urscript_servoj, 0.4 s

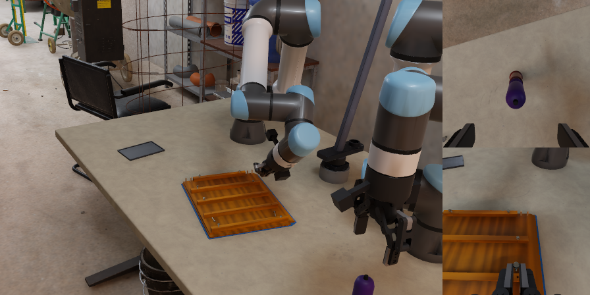R joints 52 32 85 75 107 -17, 314 8 869, -17 -69 -71, -97 25 -1, 6. L joints -33 0 98 98 90 -49, 542 577 1054, 0 0 -100, -27 -96 0, 84. Camera 1157 989 1547, -51 -75 -43, -83 55 4
servoj([0.9080, 0.5620, 1.4805, 1.3049, 1.8651, -0.2959]) # right
rq_move(236) # right
servoj([-0.5830, -0.0008, 1.7099, 1.7090, 1.5702, -0.8591]) # left
rq_move(3) # left

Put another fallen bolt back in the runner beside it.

servoj([0.9082, 0.6068, 1.4613, 1.2867, 1.8630, -0.2809]) # right
rq_move(237) # right
